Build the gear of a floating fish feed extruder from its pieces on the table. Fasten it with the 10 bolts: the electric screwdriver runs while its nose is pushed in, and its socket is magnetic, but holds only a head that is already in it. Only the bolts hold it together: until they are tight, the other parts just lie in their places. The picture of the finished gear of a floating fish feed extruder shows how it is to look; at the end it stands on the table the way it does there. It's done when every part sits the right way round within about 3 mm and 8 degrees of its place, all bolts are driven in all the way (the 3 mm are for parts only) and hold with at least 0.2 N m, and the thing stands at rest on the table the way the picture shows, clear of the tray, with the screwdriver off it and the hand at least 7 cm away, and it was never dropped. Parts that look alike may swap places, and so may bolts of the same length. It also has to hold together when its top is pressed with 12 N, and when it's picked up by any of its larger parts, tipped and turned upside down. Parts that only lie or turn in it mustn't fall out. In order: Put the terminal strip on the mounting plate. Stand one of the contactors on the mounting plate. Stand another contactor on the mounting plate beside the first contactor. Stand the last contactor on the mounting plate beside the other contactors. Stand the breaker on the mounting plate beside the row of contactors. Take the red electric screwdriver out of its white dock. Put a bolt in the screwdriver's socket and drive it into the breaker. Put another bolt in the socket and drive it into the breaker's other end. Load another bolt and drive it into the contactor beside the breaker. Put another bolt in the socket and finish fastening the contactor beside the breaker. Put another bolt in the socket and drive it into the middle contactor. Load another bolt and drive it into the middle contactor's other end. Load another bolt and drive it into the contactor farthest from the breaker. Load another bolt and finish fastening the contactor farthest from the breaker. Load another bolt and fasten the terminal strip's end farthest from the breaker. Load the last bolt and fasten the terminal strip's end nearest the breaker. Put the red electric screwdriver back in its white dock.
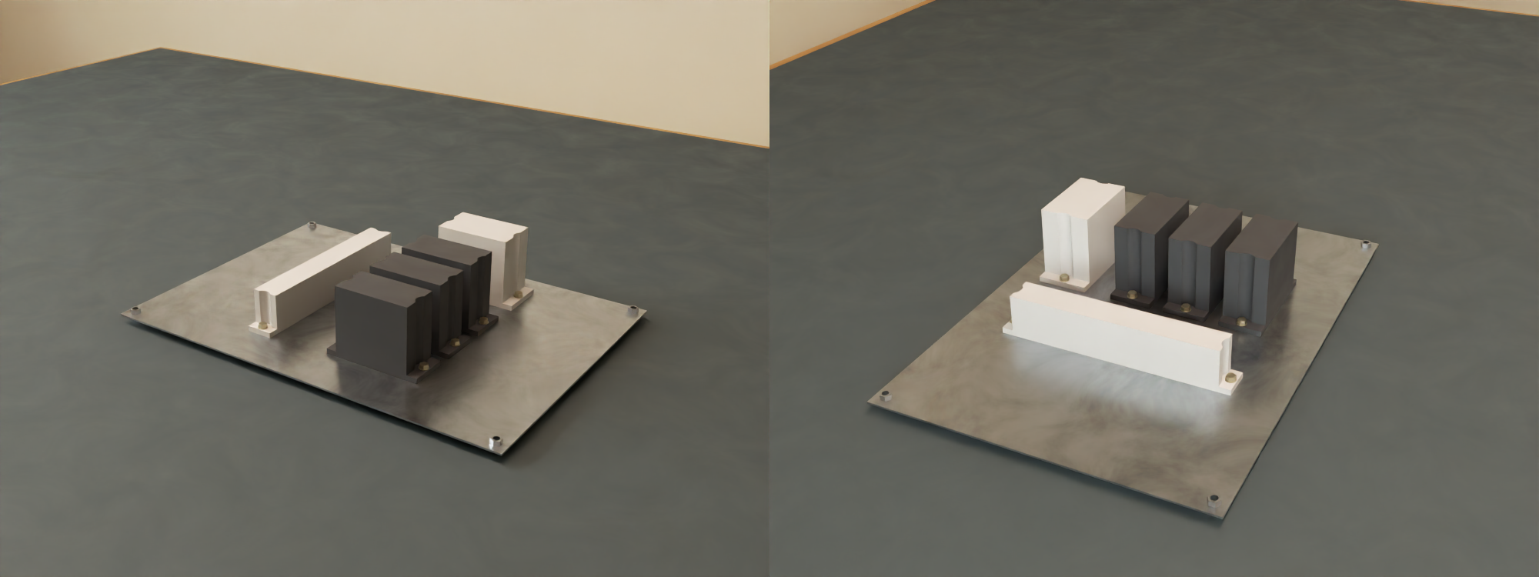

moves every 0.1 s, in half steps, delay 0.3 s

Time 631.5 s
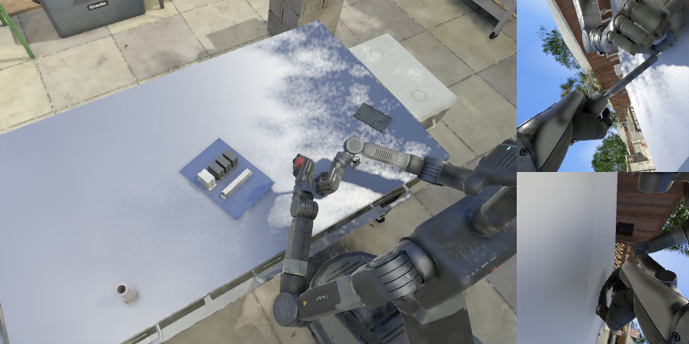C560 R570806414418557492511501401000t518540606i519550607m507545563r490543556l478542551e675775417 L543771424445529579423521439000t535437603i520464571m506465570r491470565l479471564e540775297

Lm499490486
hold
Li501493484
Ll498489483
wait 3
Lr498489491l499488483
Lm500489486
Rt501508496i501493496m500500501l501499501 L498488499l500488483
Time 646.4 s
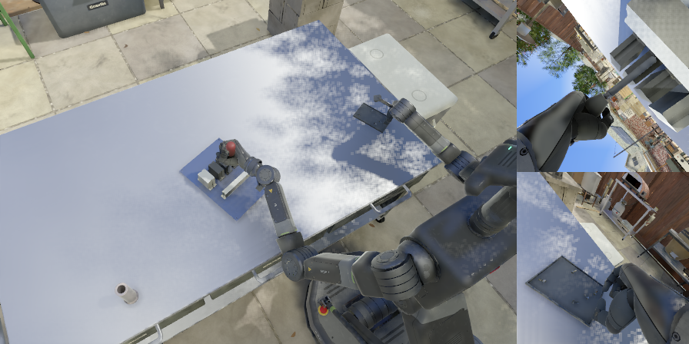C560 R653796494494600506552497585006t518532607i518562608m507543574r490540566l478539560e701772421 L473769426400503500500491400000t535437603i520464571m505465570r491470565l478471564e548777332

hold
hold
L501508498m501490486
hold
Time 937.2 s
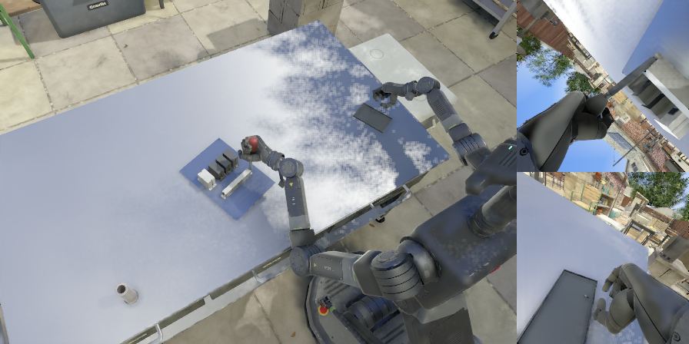C560 R648798517474596493431486571005t518532607i518562608m507543574r490540566l479539559e704759431 L493769430400506499500479402000t535437603i520464569m505465569r491469565l478470562e554780336

L499510496
hold
hold
hold
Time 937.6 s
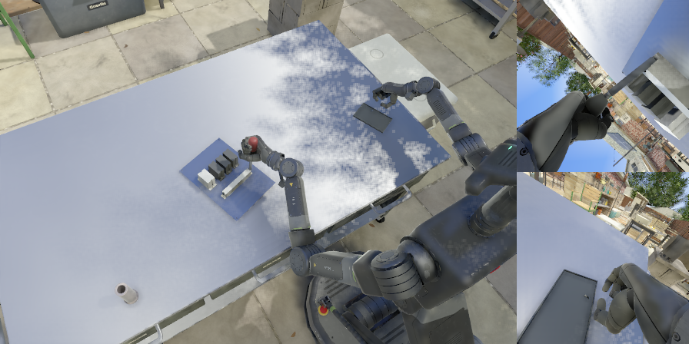C560 R648798517474596493431486571005t518532607i518562608m507543574r490540566l479539559e704759431 L493769430400506499500479402000t535437603i520464569m505465569r491469565l478470562e554780336

hold
hold
L501510498
hold
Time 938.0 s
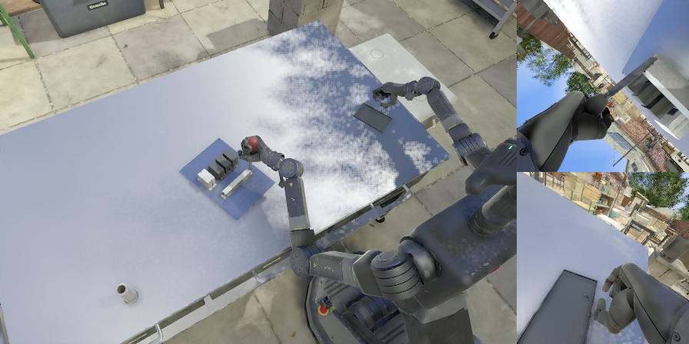C560 R648798517474596493431486571005t518532607i518562608m507543574r490540566l479539559e704759431 L493770430400506499500480402000t535437603i520464569m505465569r491469565l478470562e554780335

hold
hold
hold
L499510497m500488490
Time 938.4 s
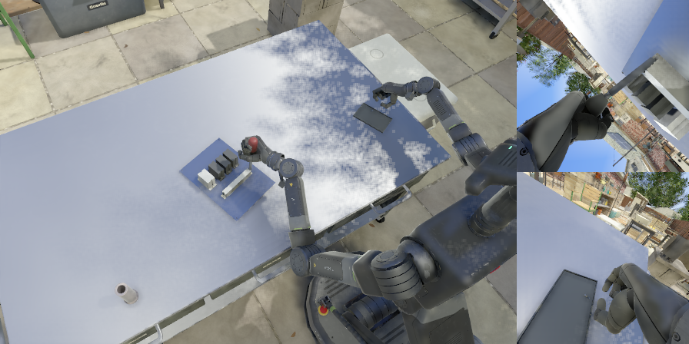C560 R648798517474596493431486571005t518532607i518562608m507543574r490540566l479539559e704759431 L493770430400506499500480402000t535437603i520464569m505465569r491469565l478470562e555780335

hold
hold
hold
hold
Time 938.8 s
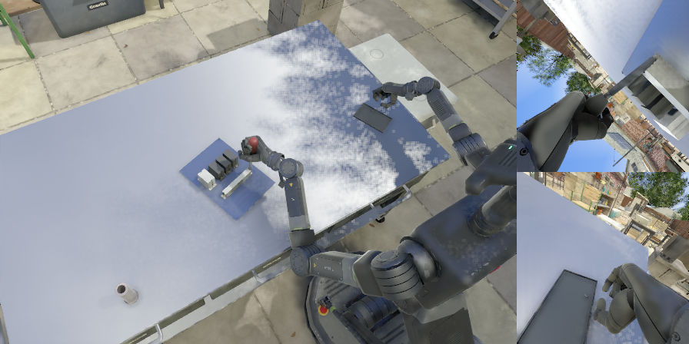C560 R648798517474596493431486571005t518532607i518562608m507543574r490540566l479539559e704759431 L493770430400506499500480402000t535437603i520464569m505465569r491469565l478470562e555780335

Lr500489490
hold
L501510496
Ll500489485
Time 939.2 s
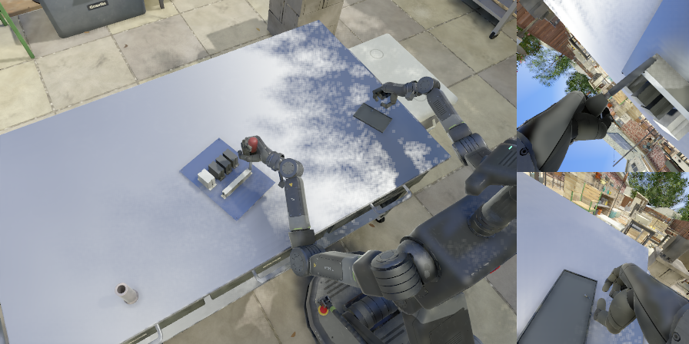C560 R648798517474596493431486571005t518532607i518562608m507543574r490540566l479539559e704759431 L493770430400506499500479402000t535437603i520464569m506465569r491469565l478470562e555780335

hold
Lr499490490
hold
L499510497
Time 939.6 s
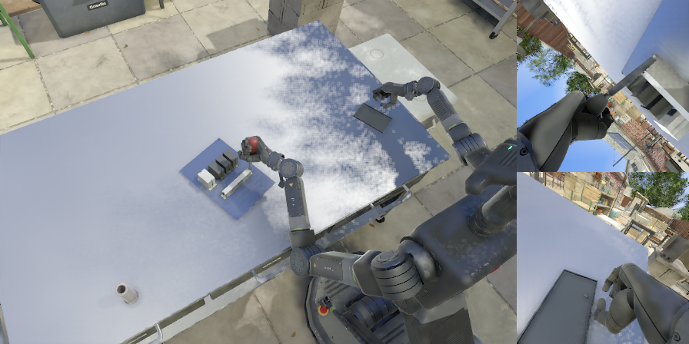C560 R648798517474596493431486571005t518532607i518562608m507543574r490540566l479539559e704759431 L493770430400506499500480402000t535437603i520464569m506465569r492469565l479470562e555781335

hold
Li501492488
Lr498489491l499489485
hold
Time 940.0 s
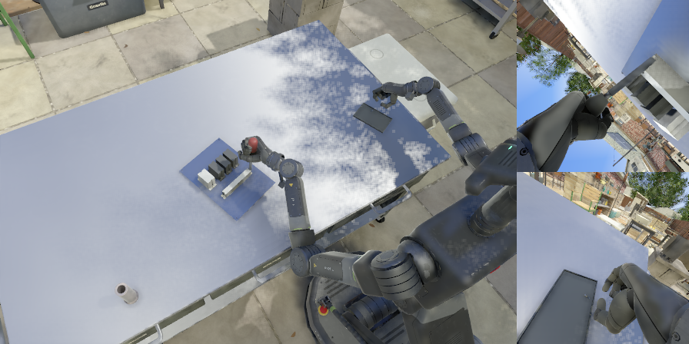C560 R648798517474596493431486571005t518532607i518562608m507543574r490540566l479539559e704759431 L492770430400506499500480402000t535437603i520464569m506465569r491469564l479470562e555781335

hold
hold
hold
hold
Lm500489490e533516507
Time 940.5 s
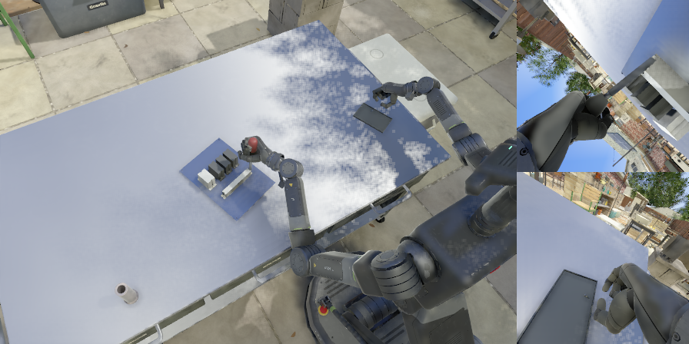C560 R648798517474596493431486571005t518532607i518562608m507543574r490540566l479539559e704759431 L493770430400506499500480402000t535437603i520464569m506465569r491469565l478470562e555781335

hold
Lr499490490
hold
Ll500489484
hold
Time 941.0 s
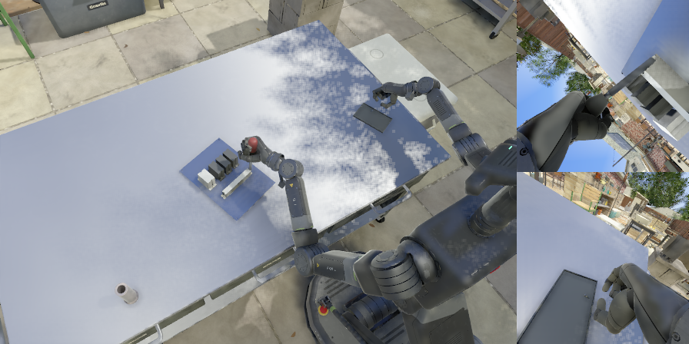C560 R648798517474596493431486571005t518532607i518562608m507543574r490540566l479539559e704759431 L493770430400506499500480402000t535437603i520464569m506465569r491469565l478470562e558782337

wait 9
Lr500490490
hold
hold
hold
hold
hold
Lr499490490
hold
hold
Li501493487
hold
hold
hold
Lr498490490
hold
hold
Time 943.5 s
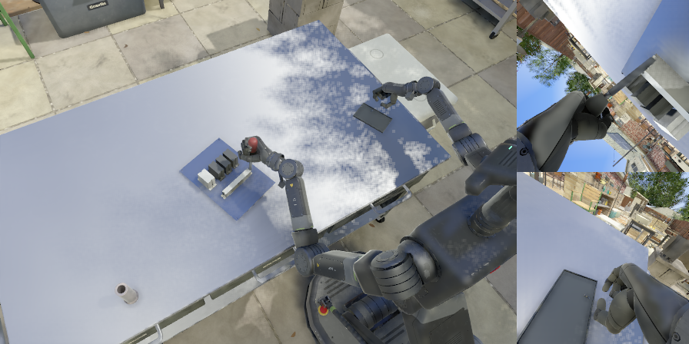C560 R648798517474596493431486571005t518532607i518562608m507543574r490540566l479539559e704759431 L493770430400506499500480402000t535437603i520464569m506465569r491469565l478470562e558782337

hold
hold
hold
hold
hold
Lr499489490
Li500492487
hold
hold
hold
Lm499489489
hold
Ll499490484
hold
Lm500489490r500489490
Li501493487
hold
Ll500489484
hold
hold
hold
Lr499490491
hold
hold
hold
hold
Lr498490490
hold
hold
hold
hold
hold
Ll500489484
Lr499489491
Lm500488490
hold
hold
hold
Li501492488
hold
Lr500490490
hold
hold
hold
hold
hold
Lr499490490
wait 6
Lr498490490
hold
hold
hold
hold
Lm501489490
hold
Li502493487
Lm500489490r499489490
R499500497 L501506498
R489510494496492494500 L501494498500500500500
R480524491493484491500 L502478501i501493487
R474530489491480488500 L502462505
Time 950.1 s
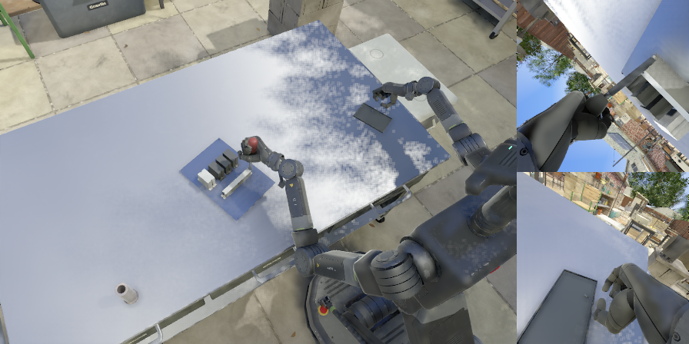C560 R648798517474596493431486571005t518532607i518562608m507543574r490540566l479539559e704759431 L493770430400506499500480402000t535437603i520464569m506465569r491469565l478470562e558782336

R479532488493482489500 L506442508502500501500m499489490
R487524489496488494500 L509428505
R494520492 L507422505
R499514496 L503428503i500493487
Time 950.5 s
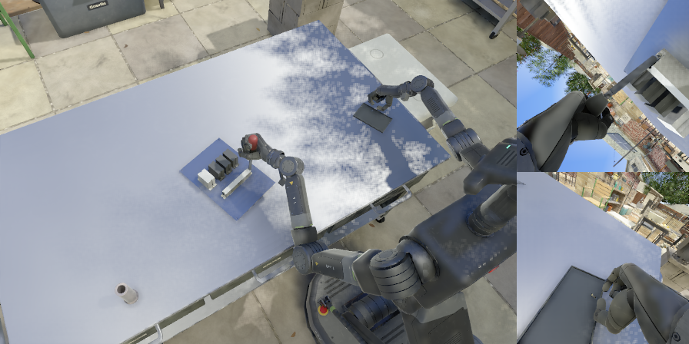C560 R645803516480597486423494564005t518532607i518562608m507543574r490540566l479539559e698756434 L493766431400505499500479402000t535437603i520464569m506465569r491469565l479470562e558781338

R501508498 L501442503
L500466500
R499500497 Lr499489491
hold
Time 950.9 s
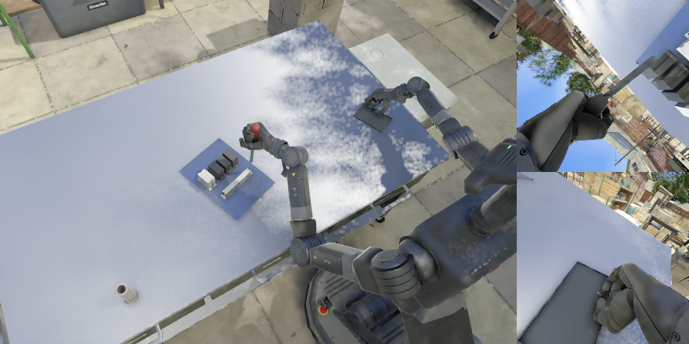C560 R644808515483597483421496561005t518532606i518562608m507543574r490540566l479539559e694754435 L494752433400506499500479402000t535437603i520464569m505465569r491469565l479470562e555777343

hold
L501498498
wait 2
Rt499500500
Lr499490490
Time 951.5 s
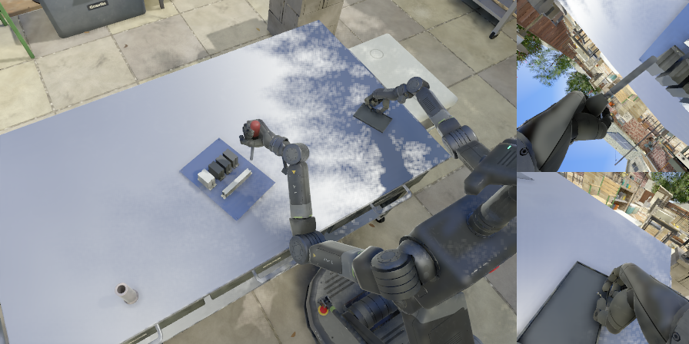C560 R644808515483597484421496561005t518532606i518562608m507543574r490540566l479539559e694754436 L494750433400506499500480402000t535437603i520464569m505465569r491469565l479470562e554776344

R499502497 Ll499489485
Rt500504500i501496500
Ri501495500
Rt500504501i501495500 Ll500489485
Ri500495500
Ri500495500
R499500496t499501501i500495500
Rt500502501
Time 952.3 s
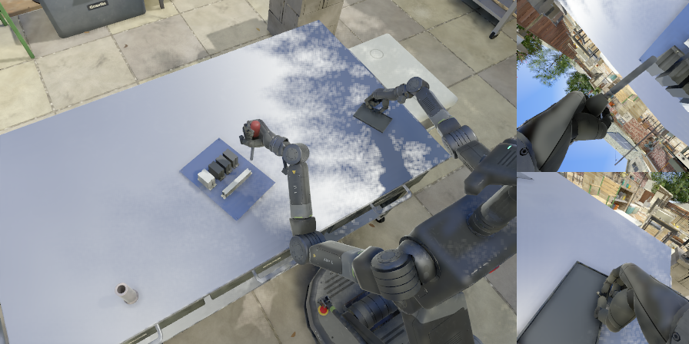C560 R644808515483597484421496561000t518536606i519557608m507543574r490540566l479539559e693754436 L494750433400506499500480402000t535437603i520464569m505465569r491469565l478470562e554776344

Rt500503500
Rt500504500
Rt500500499
Rt500502499i501496498m499500499r500500499l500500499
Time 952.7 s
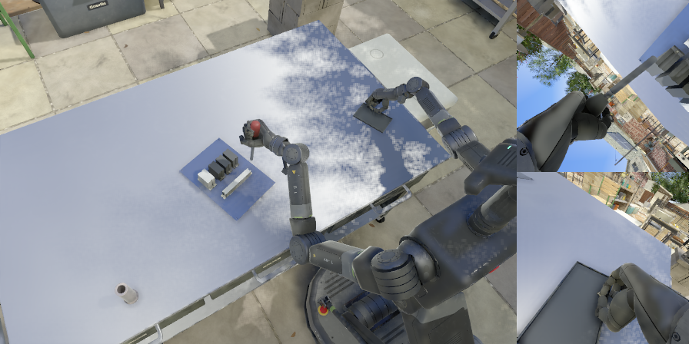C560 R644808515483597484421496561000t518538606i519552608m507543574r490540566l479539559e693754436 L494750433400506499500480402000t535437603i520464569m505465569r491469565l479470562e554776344

Rt500503497i501494496m500500497r500500497l500500497
Rt500504498i501495497l501500497
Rm500500497r500500497
R501500496m500500497r500500497l501501498 Lm500489490
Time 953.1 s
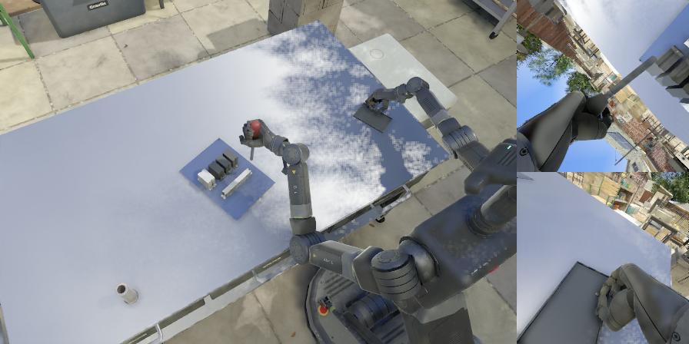C560 R644808515483597484421496561000t518539606i519552608m507543574r490540566l479539559e693754436 L494750433400506499500480402000t535437603i520464569m505465569r491469565l479470562e554776344

Rm500500497l500500498
Rm500500497r500500497l500500498
Rm500500497r500500497l500500498
Rm500500497l500501498
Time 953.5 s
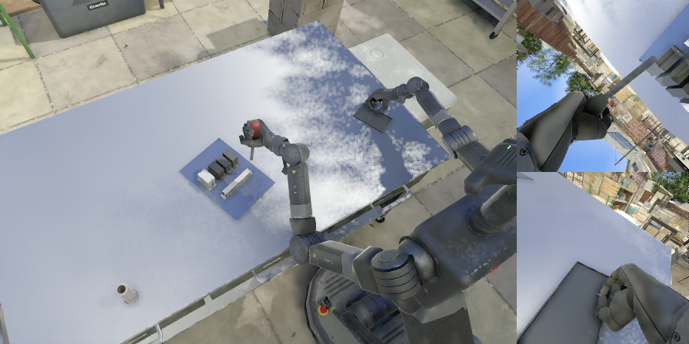C560 R644808515483597484421496561000t518539606i519551608m507543570r490540562l479540556e693754436 L494750433400506499500480402000t535437603i520464569m505465569r491469565l479470562e554776344

Rm500500497r500501498l500501498e480506497 Ll499489485
Rm500500497l500501498
R499496496m500501498r500501499
R499484496t501504498r499501499l500501499
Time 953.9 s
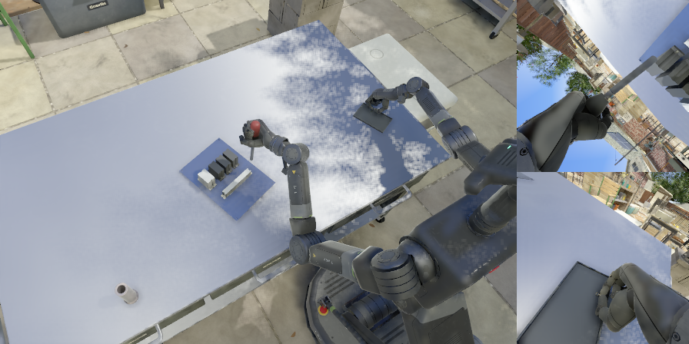C560 R644808515483597484421496561000t518539606i519551608m507544566r490540558l479540553e693754436 L494750433400506499500480402000t535437603i520464569m506465569r491469565l479470562e554776344

R499468491501504498500m500501499
R493450478500512500500r500501499
R486444461500522500500r500501499
R480448442500534500500r500502499
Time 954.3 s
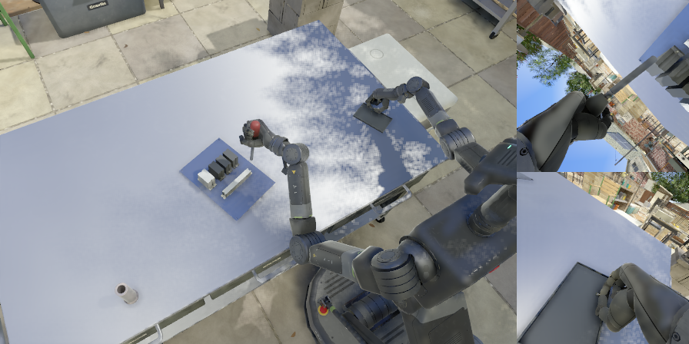C560 R644806515483597484421496561000t518539606i519551608m507544563r490541557l478542551e692755435 L494750433400506499500479402000t535437603i520464569m506465569r491469565l478470562e554776344

R474458428500542500500
R468474417498548499500
R462486408497552501500 Lr498490490
R458494403499556502500
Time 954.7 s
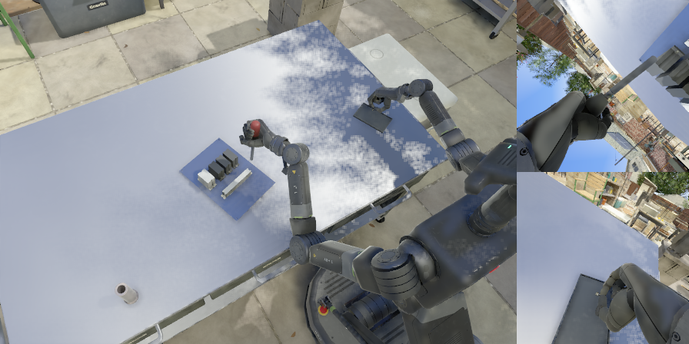C560 R641797507481597487433497574000t518539606i519551608m507545563r490543556l478542551e700764428 L494750433400506499500480402000t535437603i520464569m506465569r491469565l478470562e554776344

R460496401500556500500 Ll500489485
R460496401500556500500
R462498404500558500500
R460502403500558500500
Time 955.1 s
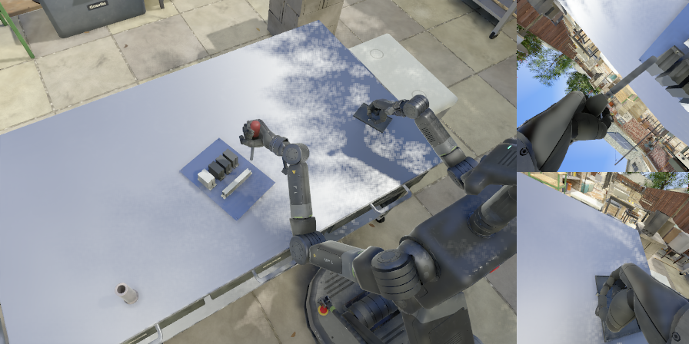C560 R633795489477597495464497593000t518539606i519551608m507545563r490543556l478542551e705776417 L494750433400506499500479402000t535437603i520464569m506465569r491469565l478470562e555776344

R461508406498556499500 Li501493487
R463524411498552499500e448526456 Lr499490490
R468542423498544499500e469516472
R477552445499532497500e491506488
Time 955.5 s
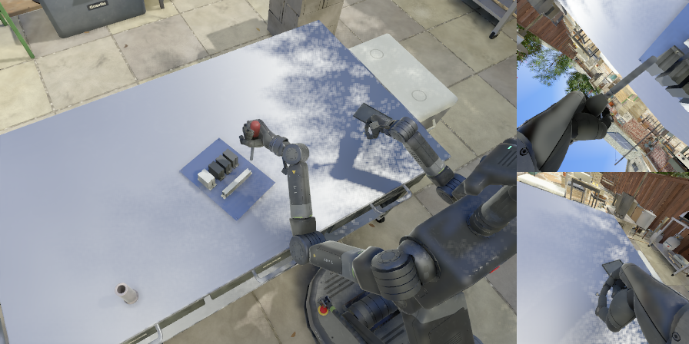C560 R626795470476597504502496600000t518539606i519551608m507545563r490543556l478542551e696785404 L494750433400506499500480402000t535437603i520464569m506465569r491469565l478470562e555776344

R486548468500518500500
R496538486500508500500
R500530494
R501516498
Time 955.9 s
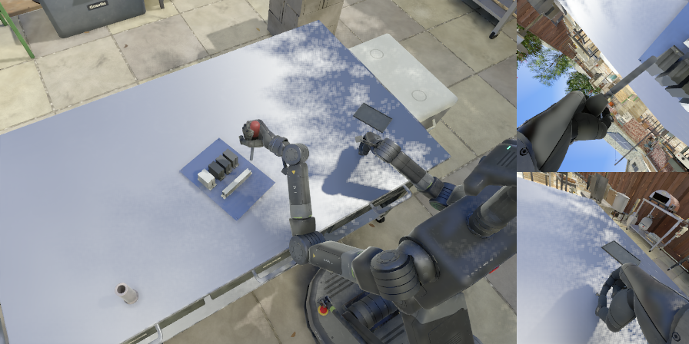C560 R620803457479597510529497596000t518539606i519551608m507545563r490543556l478542551e689789397 L494750433400506499500480402000t535437603i520464569m506465569r491469565l478470562e554776344

R501506498
hold
hold
hold
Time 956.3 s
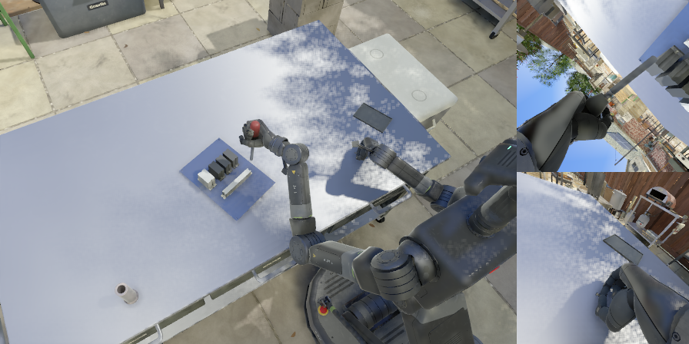C560 R620809456479597510531497595000t518539606i519551608m507545563r490543556l478542551e689790395 L494750433400506499500480402000t535437603i520464569m506465569r491469565l478470562e554776344

hold
hold
hold
Lr499489491l499489485
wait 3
Lr499490490
hold
Lm499489490
Li500493487
hold
hold
Rt500502499i500498499
Rt500499500i500501500
Lm500489490
Rt500498500i500502500
Rt500497500i500503500
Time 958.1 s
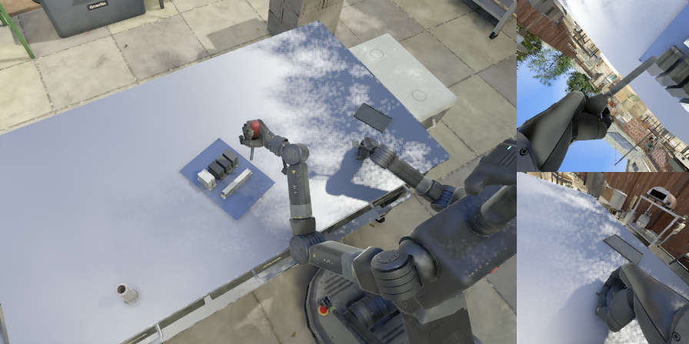C560 R620809456479597510531497595000t518539606i519551608m507545563r490543556l478542551e689790395 L494750433400506499500480402000t535437603i520464569m505465569r491469565l478470562e554776344

Rt500495501i499504500
Rt500491502i499509500m500499505r500500503l500499501 Li501493487
Rt500491502i499507500m500499506r500498506l501498505
Rt500492502m500500506r500499504l500498504
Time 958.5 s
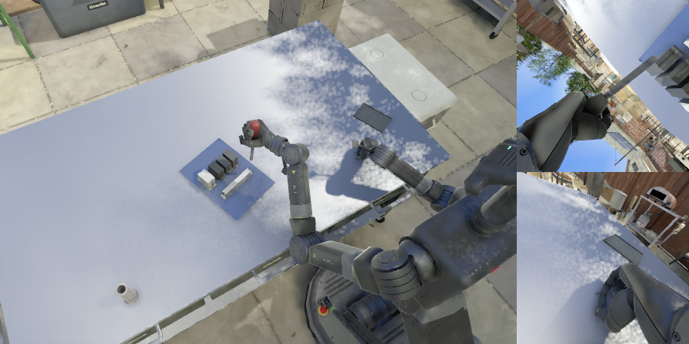C560 R620809456479597510531497595000t518537606i519553608m507545563r490543556l478542551e689790395 L494750433400506499500480402000t535437603i520464569m505465569r491469565l478470562e554776344

Rt500495500m499500506r500498505l501498504
R501488498t499496500m499500505r500499504l501498503 Ll500489485
R503470499m500499503r500498503e495496515
R503456499502492501500t500501500m500500502r500500502l500500502
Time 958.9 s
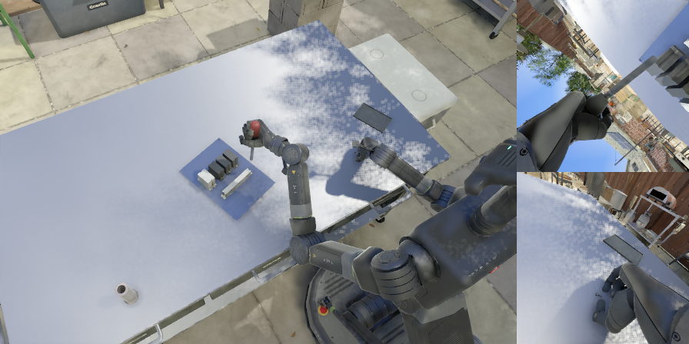C560 R620808456479597510531497595008t518529607i518561608m507544569r490542561l479540555e689790395 L494750433400506499500480402000t535437603i520464569m505465569r491469565l478470562e554776344

R502460501503476499500t500505500r500500502
R499472502503460499500t500506498
R499484504503450499500t500504499l500501501
R499492502504444499500t500502500
